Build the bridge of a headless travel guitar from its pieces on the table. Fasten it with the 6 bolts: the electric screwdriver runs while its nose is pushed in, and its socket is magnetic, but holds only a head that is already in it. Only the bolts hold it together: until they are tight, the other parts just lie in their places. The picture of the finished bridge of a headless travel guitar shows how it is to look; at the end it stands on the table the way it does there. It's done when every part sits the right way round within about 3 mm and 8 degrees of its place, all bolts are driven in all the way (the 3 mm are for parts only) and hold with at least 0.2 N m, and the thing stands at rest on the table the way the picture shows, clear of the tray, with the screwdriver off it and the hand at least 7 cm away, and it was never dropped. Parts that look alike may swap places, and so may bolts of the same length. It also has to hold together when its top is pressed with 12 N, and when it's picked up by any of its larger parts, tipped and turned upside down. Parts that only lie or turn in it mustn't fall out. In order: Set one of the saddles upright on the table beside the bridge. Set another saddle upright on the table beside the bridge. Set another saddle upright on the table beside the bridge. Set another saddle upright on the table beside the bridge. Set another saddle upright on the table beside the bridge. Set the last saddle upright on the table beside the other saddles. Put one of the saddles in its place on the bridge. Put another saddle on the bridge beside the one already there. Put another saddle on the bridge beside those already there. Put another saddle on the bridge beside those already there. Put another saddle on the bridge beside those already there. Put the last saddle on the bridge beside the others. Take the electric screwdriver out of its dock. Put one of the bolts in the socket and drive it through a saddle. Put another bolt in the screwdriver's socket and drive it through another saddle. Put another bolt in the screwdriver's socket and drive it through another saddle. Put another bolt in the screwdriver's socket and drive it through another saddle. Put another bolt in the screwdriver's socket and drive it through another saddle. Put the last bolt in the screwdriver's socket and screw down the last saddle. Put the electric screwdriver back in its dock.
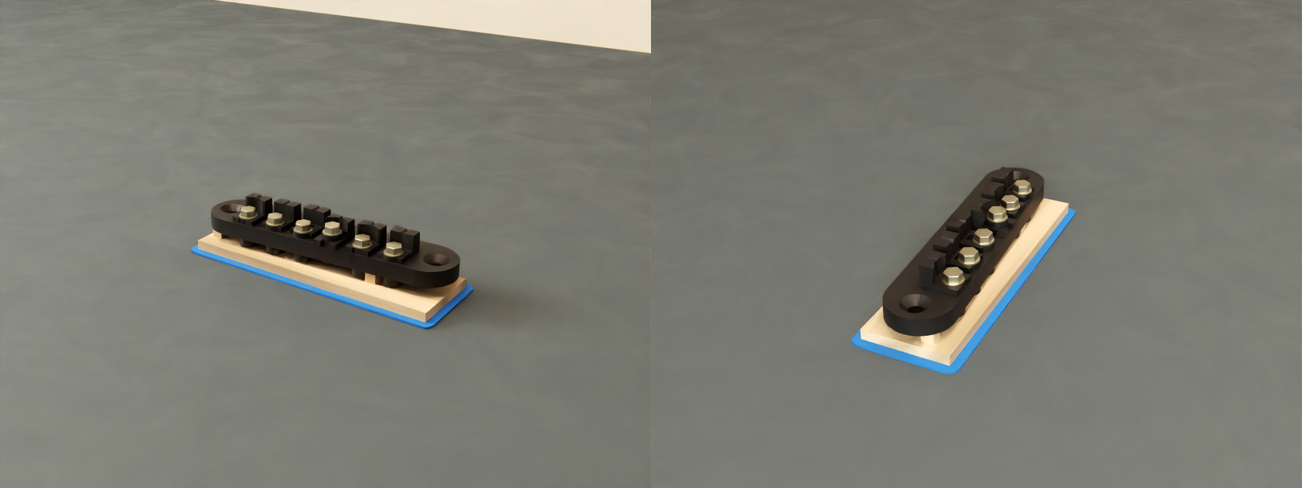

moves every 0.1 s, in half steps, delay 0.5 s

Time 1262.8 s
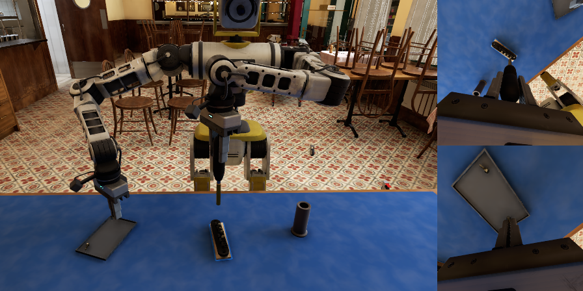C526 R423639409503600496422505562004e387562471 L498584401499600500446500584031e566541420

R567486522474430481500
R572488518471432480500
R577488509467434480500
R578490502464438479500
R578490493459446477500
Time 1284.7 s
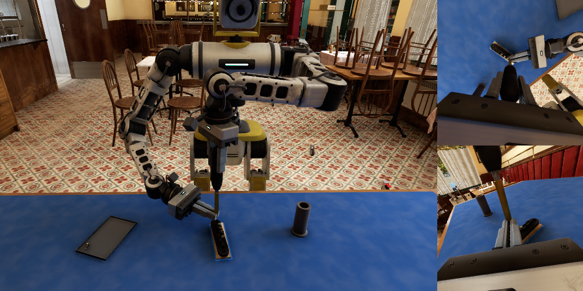C526 R498630400588512454453500412004e416601486 L496590400499600500446500584031e565545420

L500490500
R501502502500500500496 L504486498
R501504502500500500509 L510486493
R499506503501500502500 L517492485
R496506502 L521502473
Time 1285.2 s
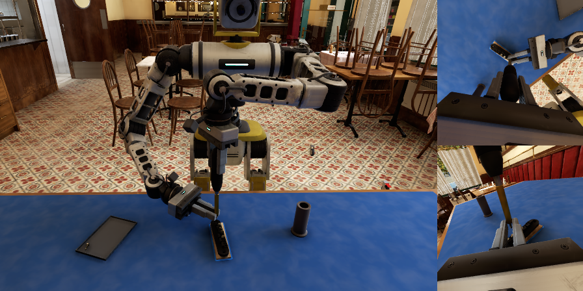C526 R498629400588512454453500411012e416601486 L496591400499600500446500584031e565545420

R496506502503500505497 L519514460
R496506500504500509500 L512522455
R495508498506500513503 L509526458
R492510497509500516500 L508526470
R490512498510500517500 L506526484
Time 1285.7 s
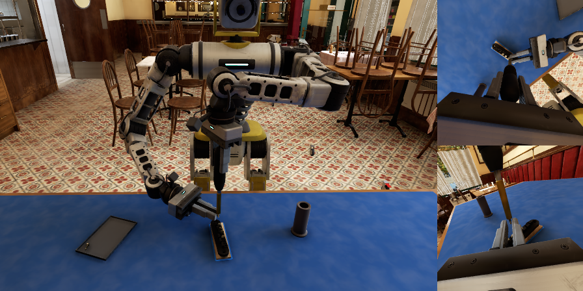C526 R498629400588512454453500412011e417601486 L499590397499600500446499584031e567545420

R488514499511500519500 L501524493
R490512498510500522500 L501518497
R490512498509500520500 L500510500
R488512499510500517500
R488510499509500516500
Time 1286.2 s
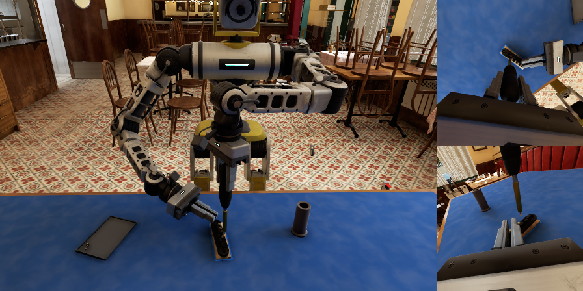C526 R496631399586524455453500412006e411597482 L502596387499600500446500584031e566547420

R490506498505500511500
R496504500503500507500
R499502503
hold
hold
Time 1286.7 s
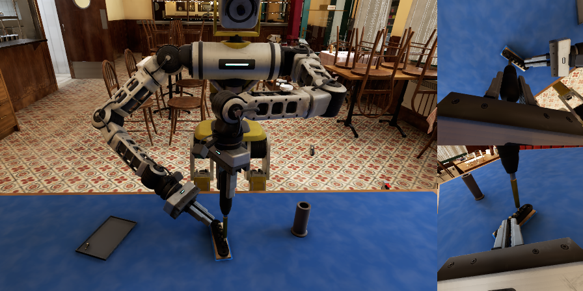C526 R493635399580543458453500412006e402586470 L502600387499600500446500584031e566549421

R500500500
hold
hold
hold
hold
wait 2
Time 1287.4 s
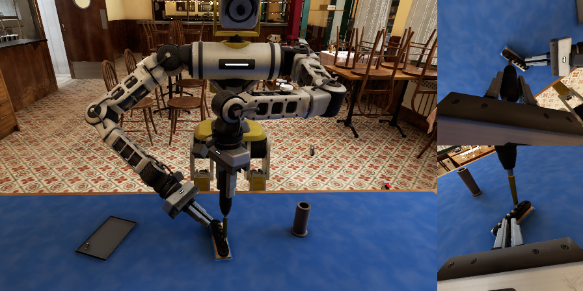C526 R492636399578547459453500412006e400580465 L502600387499600500446500584031e566549421

hold
hold
hold
hold
hold
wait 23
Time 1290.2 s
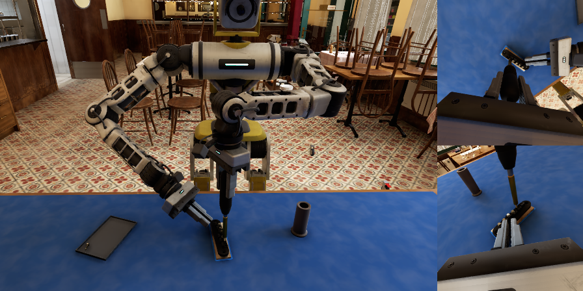C526 R492636399578547459453500412006e400580465 L502600387499600500446500584031e566549421

hold
hold
hold
hold
hold
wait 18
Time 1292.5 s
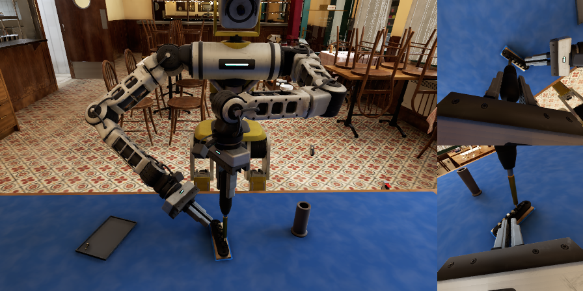C526 R492636399578547459453500412006e400580465 L502600387499600500446500584031e566549421

hold
hold
hold
hold
hold
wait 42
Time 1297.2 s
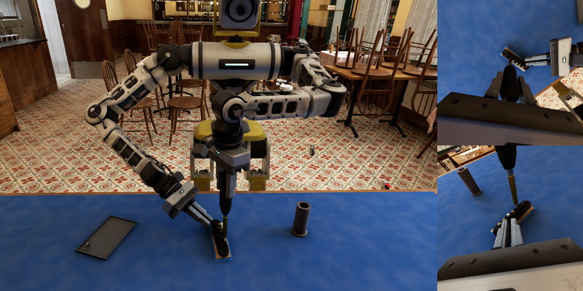C526 R492636399578547459453500412006e400580465 L502600387499600500446500584031e566549421

hold
hold
hold
hold
hold
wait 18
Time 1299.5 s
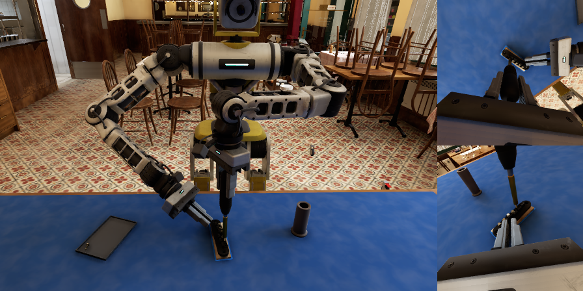C526 R492636399578547459453500412006e400580465 L502600387499600500446500584031e566549421

hold
hold
hold
hold
hold
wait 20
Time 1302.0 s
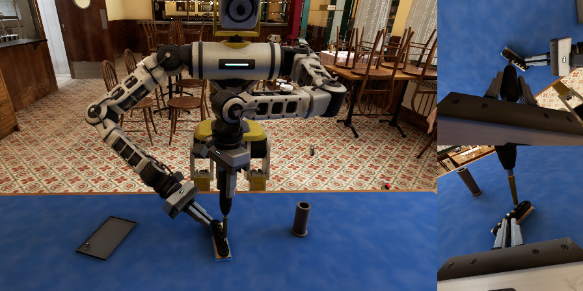C526 R492636399578547459453500412006e400580465 L502600387499600500446500584031e566549421

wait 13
L499500503
hold
L500500500
L499500498
L500502500
hold
L500502500
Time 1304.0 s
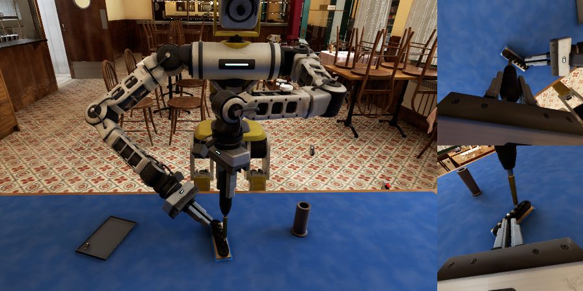C526 R492636399578547459453500412006e400580465 L502600387499600500446500584031e566549421

L500504500
L501504502
L501502502
L501502502
L500502500
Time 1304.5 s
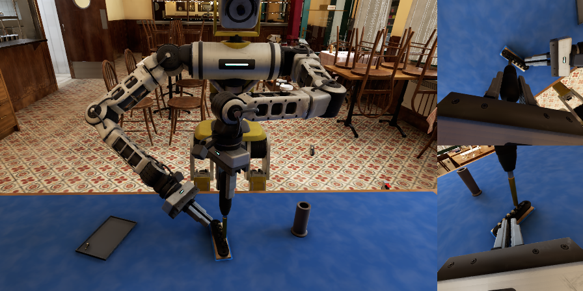C526 R492636399578547459453500412006e400580465 L502601387499600500446500584031e566549421

L500502500
L500502500
L500502500
L500504500
hold
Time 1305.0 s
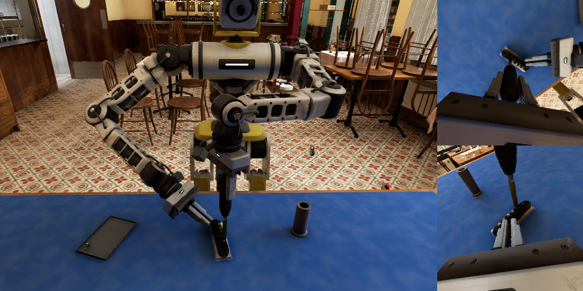C526 R492636399578547459453500412006e400580465 L502602387499600500446500584031e566550421

L500498500
hold
hold
hold
hold
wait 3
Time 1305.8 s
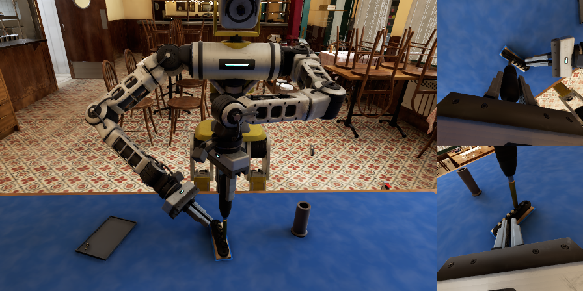C526 R492636399578547459453500412006e400581465 L502603387499600500446500584031e566550421

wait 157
L500496500
hold
hold
hold
L499496498
hold
hold
hold
hold
hold
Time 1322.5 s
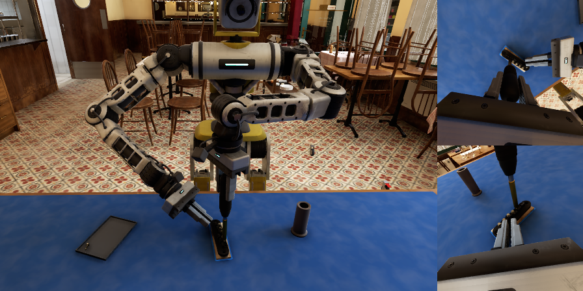C526 R492636399578547459453500412006e400580465 L502602387499600500446500584031e566550421

hold
hold
hold
hold
L502500499
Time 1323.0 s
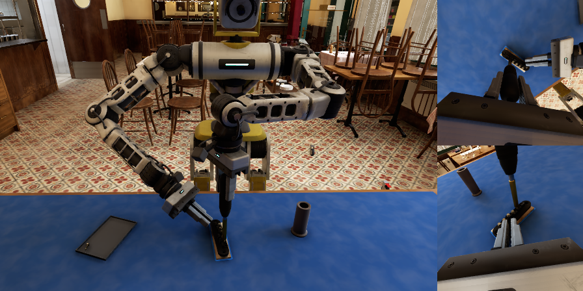C526 R492636399578547459453500412006e400580465 L502602387499600500446500584031e566550421

hold
L500502500
hold
L498502501
hold
L500502500
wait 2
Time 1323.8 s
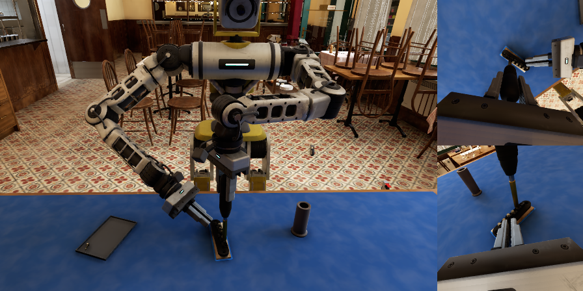C526 R492636399578547459453500412006e400580465 L502603387499600500446500584031e566550421

L500498500
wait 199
R502500499500500500497 L500500500
R505498497 L500504500
R513498494 L500506500
R518498492 L500510500
R521498488 L500512500
R523500487
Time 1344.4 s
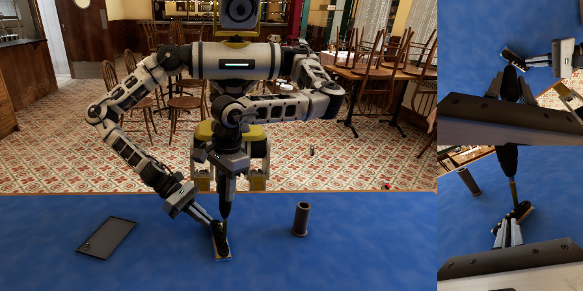C526 R492636399578547459453500412006e400580465 L502603387500600500446500584031e566550421

R521502488
R517502490
R514502492 L500510500
R506504495
R502508499
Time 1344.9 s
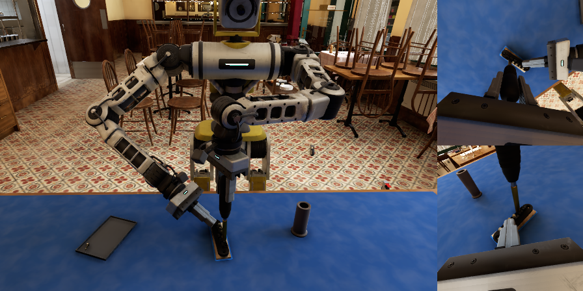C526 R496635397578547459453500412000e401581461 L502603387500600500446500584031e566551421

R501508502 L502508499
R501506502
R500506500 L500510500
R499506498 L500510500
hold
